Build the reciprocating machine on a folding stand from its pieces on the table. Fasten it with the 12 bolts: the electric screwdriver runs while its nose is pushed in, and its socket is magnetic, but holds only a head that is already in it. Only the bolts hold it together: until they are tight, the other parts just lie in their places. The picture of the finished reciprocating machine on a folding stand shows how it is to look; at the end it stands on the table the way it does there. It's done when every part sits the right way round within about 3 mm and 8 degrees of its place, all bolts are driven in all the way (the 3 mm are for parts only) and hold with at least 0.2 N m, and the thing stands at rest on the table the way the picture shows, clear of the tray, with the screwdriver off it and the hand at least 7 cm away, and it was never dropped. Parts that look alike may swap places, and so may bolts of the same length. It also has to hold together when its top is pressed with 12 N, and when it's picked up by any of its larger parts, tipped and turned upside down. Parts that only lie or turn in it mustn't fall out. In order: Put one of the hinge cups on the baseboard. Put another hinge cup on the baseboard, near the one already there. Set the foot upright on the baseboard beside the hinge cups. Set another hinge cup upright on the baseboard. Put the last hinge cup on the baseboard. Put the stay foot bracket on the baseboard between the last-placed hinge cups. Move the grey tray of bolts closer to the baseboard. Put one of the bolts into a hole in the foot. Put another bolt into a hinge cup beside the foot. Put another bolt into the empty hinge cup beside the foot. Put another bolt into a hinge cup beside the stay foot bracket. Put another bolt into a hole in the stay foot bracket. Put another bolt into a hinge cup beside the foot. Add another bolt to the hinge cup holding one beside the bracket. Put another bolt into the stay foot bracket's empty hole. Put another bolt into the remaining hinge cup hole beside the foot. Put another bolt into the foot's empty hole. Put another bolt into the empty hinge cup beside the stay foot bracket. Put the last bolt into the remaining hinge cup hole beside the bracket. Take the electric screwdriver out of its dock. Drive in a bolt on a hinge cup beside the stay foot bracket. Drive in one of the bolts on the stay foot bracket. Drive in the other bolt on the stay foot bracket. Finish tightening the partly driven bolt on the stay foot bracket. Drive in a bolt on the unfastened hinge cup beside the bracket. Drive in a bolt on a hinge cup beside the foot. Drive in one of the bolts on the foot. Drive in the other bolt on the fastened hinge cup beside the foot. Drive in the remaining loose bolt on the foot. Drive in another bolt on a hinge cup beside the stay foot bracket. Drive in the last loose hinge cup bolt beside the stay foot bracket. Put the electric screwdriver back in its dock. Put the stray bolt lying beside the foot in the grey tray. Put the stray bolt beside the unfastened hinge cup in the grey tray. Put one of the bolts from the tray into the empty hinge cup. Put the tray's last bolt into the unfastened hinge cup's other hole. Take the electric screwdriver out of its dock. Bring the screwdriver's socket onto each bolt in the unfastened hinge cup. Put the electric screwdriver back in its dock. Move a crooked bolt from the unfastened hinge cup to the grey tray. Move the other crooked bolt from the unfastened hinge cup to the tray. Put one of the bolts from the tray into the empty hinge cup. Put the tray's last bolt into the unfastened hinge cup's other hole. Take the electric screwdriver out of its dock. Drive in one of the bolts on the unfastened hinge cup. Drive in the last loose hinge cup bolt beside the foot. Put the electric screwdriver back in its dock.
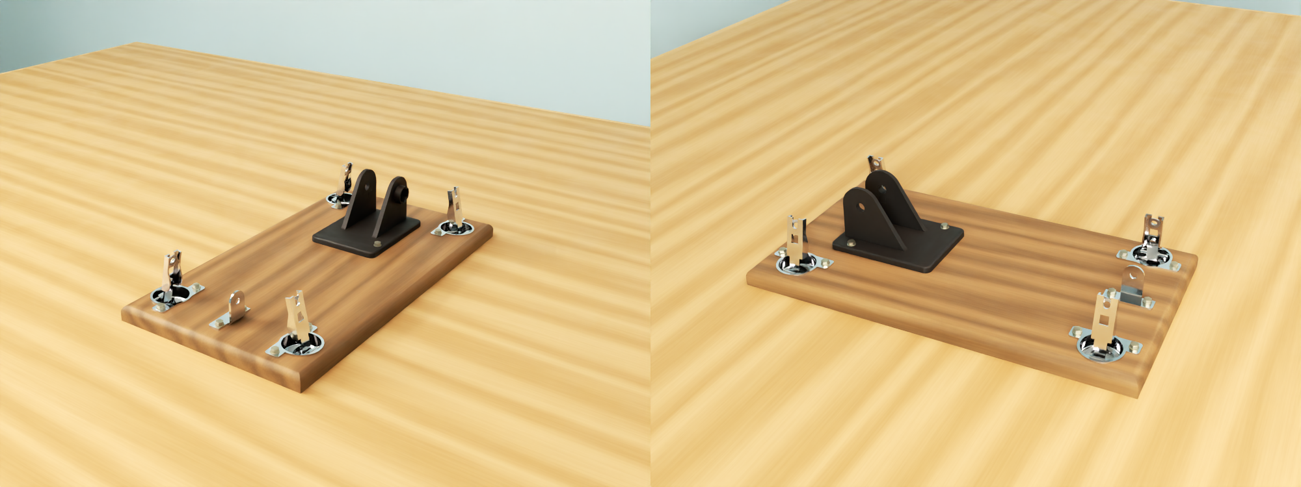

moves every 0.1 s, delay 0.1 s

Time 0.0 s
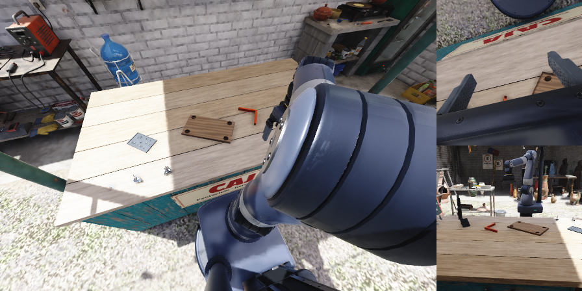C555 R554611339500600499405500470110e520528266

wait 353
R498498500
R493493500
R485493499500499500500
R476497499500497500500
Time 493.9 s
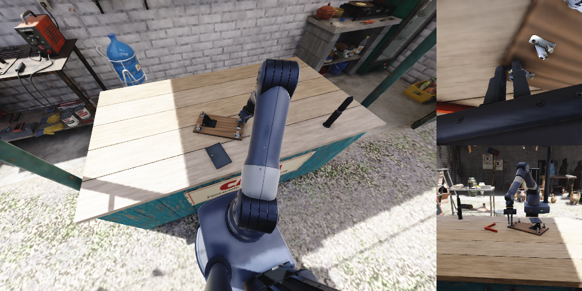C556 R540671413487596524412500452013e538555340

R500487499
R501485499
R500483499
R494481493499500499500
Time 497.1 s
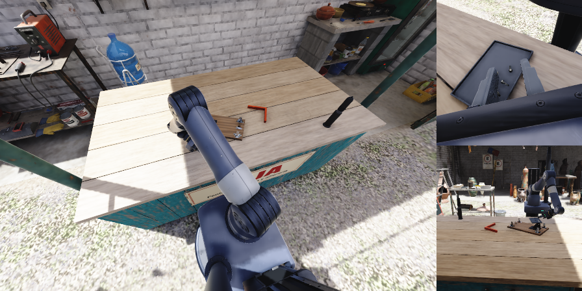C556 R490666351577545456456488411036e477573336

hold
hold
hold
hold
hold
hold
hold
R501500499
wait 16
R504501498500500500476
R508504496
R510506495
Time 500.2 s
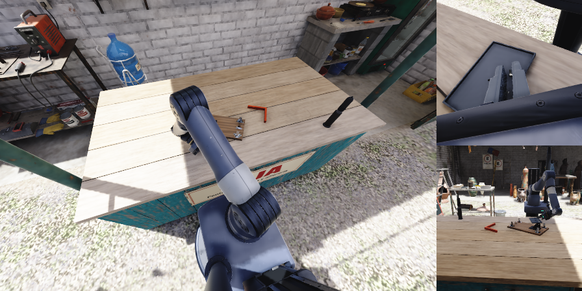C556 R494670349578545456456488411012e477573337

R503506498
R503505498
R502504499
R501503500
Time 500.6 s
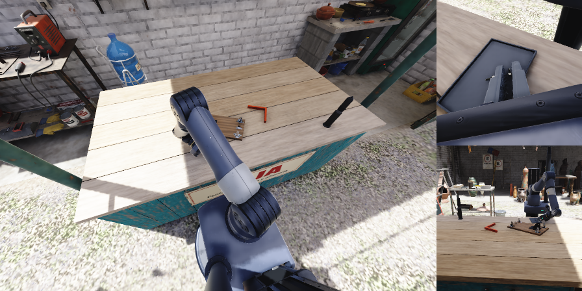C556 R495673348578545456456488411012e477575338

R501502500
R501501499
hold
R501501499500500500488
hold
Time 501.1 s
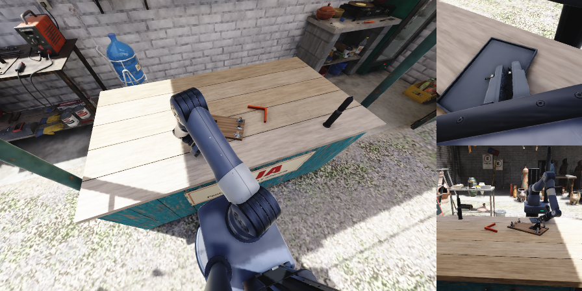C556 R495674348578545456456488411012e477576338

R501501500
hold
hold
hold
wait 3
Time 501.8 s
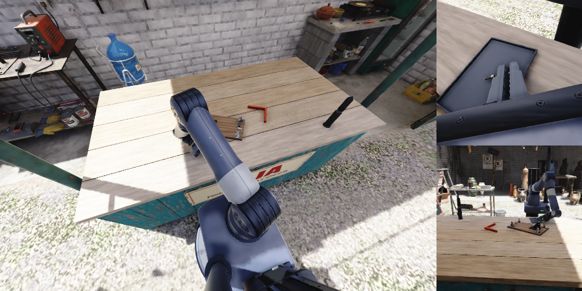C556 R495674348578544455456488411006e477576338

hold
hold
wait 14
R501499500
R501493501
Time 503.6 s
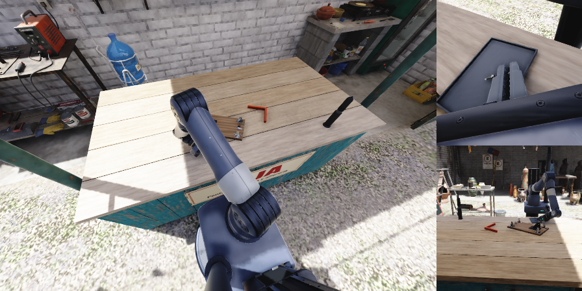C556 R495674348578544455456488411006e477576338

R503484503501500501500
R507477507502501502500
R511472512503503503500
R515474517507505505500
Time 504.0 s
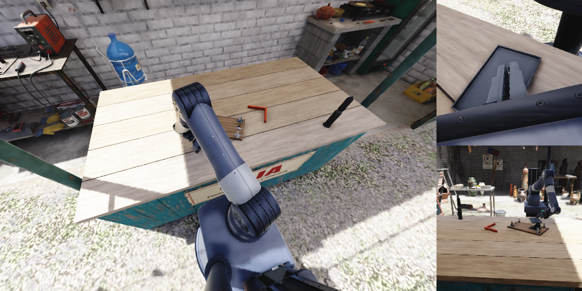C556 R497666351576547456455489411006e480571337

R517477521511507508500
R518481521513508509500
R517486519513508510500
R516490518513508510500
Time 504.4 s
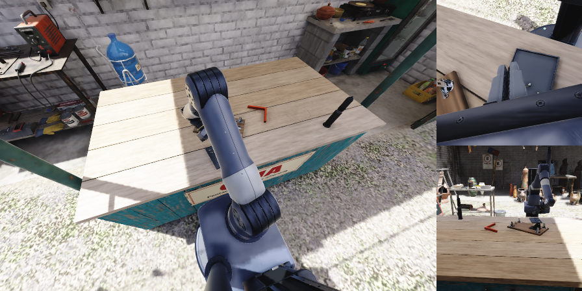C556 R504657359565563457447497416006e492559335

R515492518513508509500
R515493518513508509500
R515494518513509510500
R515495517513509510500
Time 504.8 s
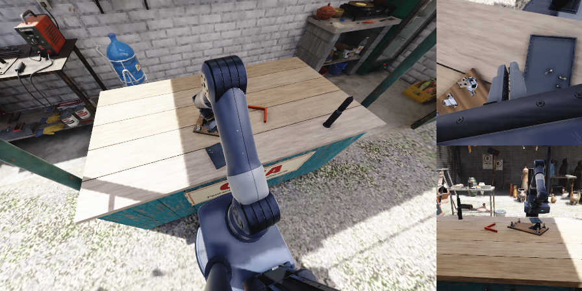C556 R511654368549579464436505423006e503550332

R515496517513508510500
R514496517513508510500
R515497518513508510500
R515498518513508510500
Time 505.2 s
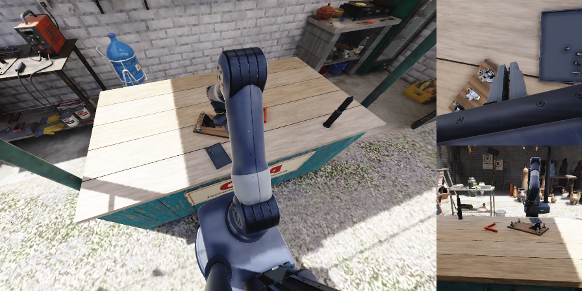C556 R517653375532591475426508433006e512544328

R514499518514509510500
R514500516513509510500
R514501516513508509500
R514503517513508509500
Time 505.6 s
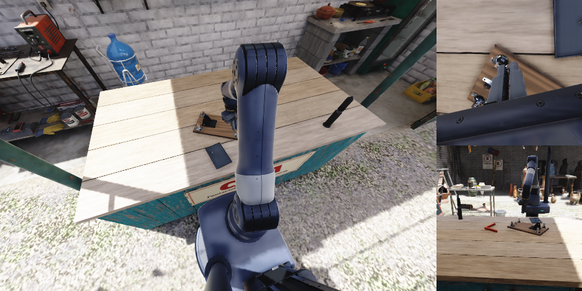C556 R523653383516598490417508446006e520541325

R514504518513509510500
R514505518513508510500
R514506518513508509500
R514509518512508509500
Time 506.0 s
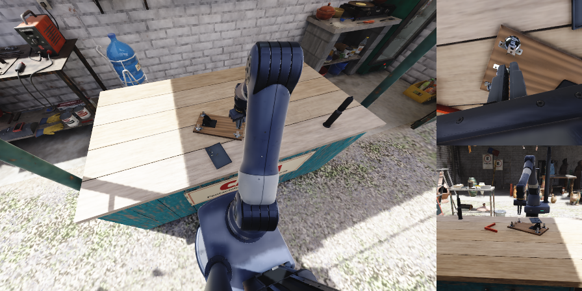C556 R529655391501600509409505458006e527539324

R513512517511507508500
R512516515509506506500
R509518511506504504500
R506517507
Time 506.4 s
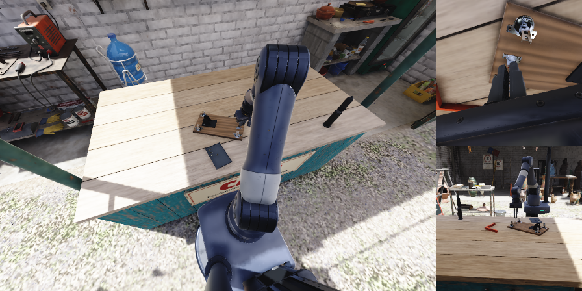C556 R534661399493597524405501468005e532542327

R503513503
R501506501501500500500
hold
R500499499
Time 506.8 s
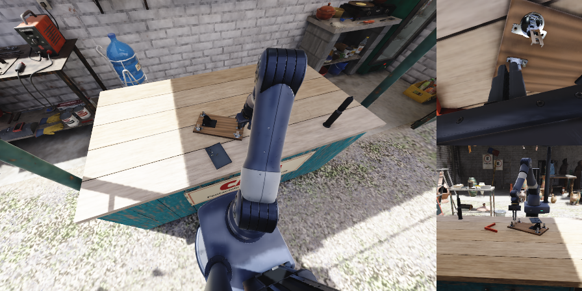C556 R536666400492596526405500469005e534545330

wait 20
R500500499
R500502499
R500504499
R500505499
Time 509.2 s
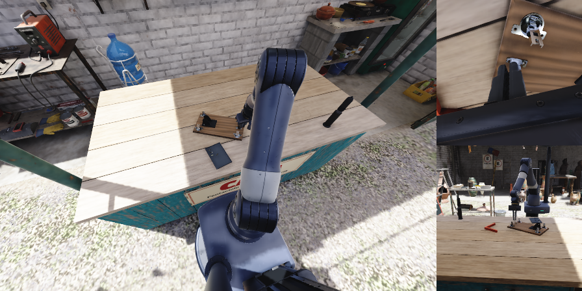C556 R536667400492596526405500469005e534545331

R500505499
R500504499
R500504499
R500504499
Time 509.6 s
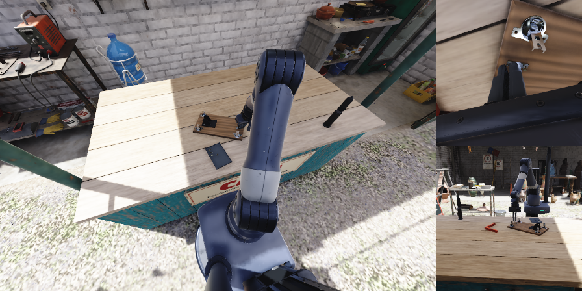C556 R535669400492596526405500469005e534546332

R500503499
R500501500
R500501500
hold
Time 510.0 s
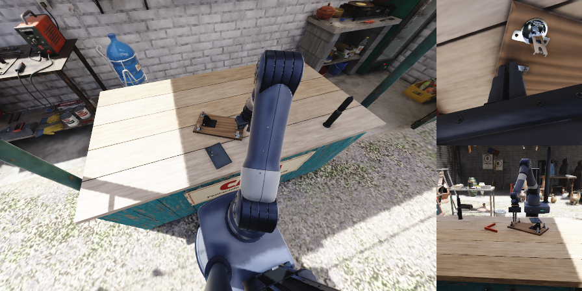C556 R535670400492596526405500469005e534547333

R501500499
R501500499
R500501499
R500501500
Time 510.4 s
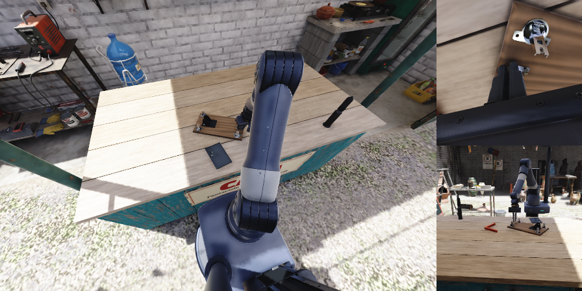C556 R536671400492596526405500469005e534547333

R500501500
R500502499
R500502499
hold
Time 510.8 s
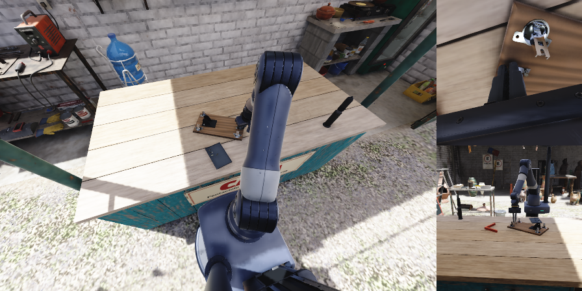C556 R535672400492596526405500469005e534548334

R500501499
hold
R500501499
R500502499
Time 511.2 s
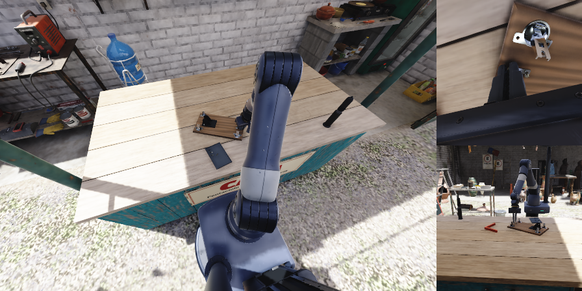C556 R535672400492596526405500469005e534548334

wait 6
R500502500
hold
hold
hold
R499502499
hold
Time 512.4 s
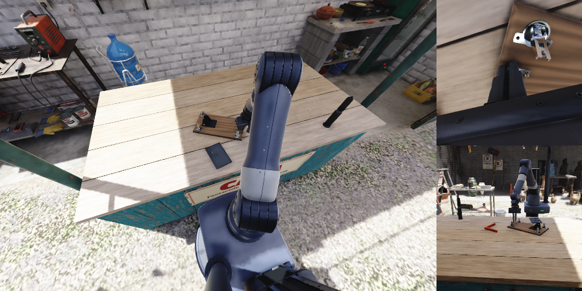C556 R536672400492596526405500469005e534548334

R500502498
R501502498
R502502499
R502502500
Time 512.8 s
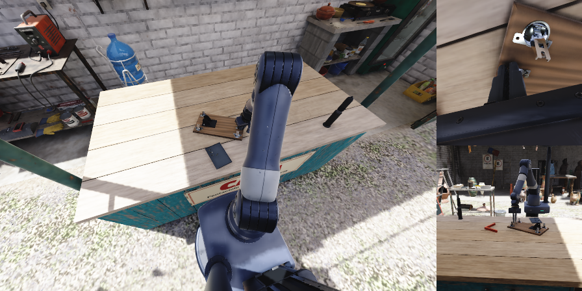C556 R535672400492596527405500469005e534548334

R501502500
R500502500
hold
hold
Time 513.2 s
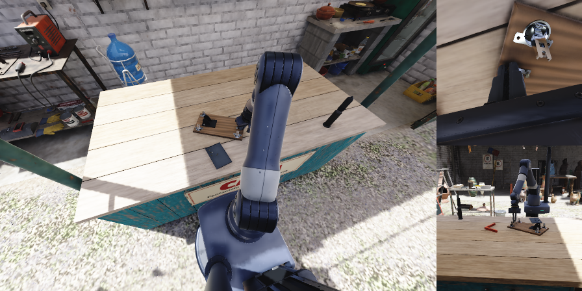C556 R536672400492596526405500469005e534548334

hold
R500502501
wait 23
R500502500
hold
R500502499500500500514
R500502499500500500508
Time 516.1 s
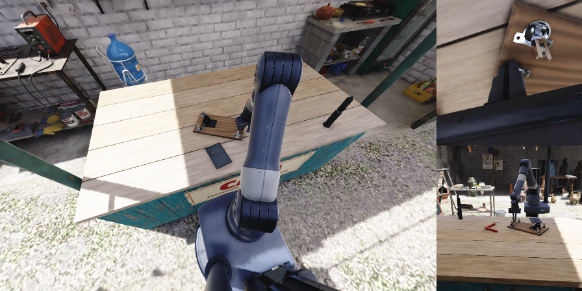C556 R536672400492596526405500469005e534548334

hold
hold
R500499500
R500497500
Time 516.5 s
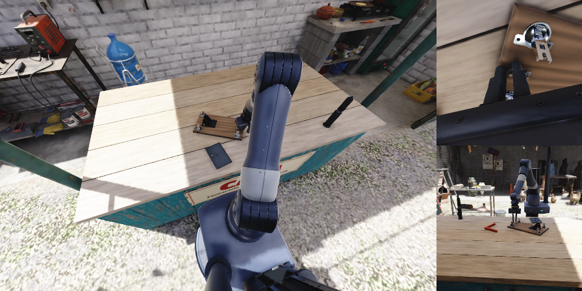C556 R536673400492596526405500468013e534549334

R500495500
R501493499
R501491499
R500489499
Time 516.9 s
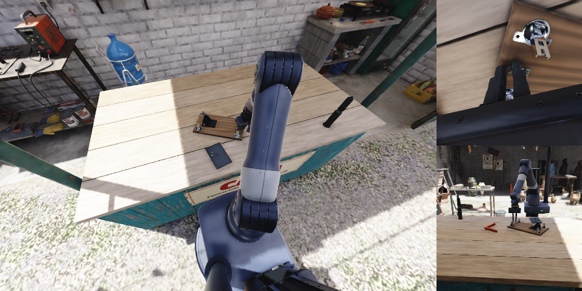C556 R536671400492596526405500469013e534548333

R498485498
R496479496
R494477491500498498500
R491479486499493494500
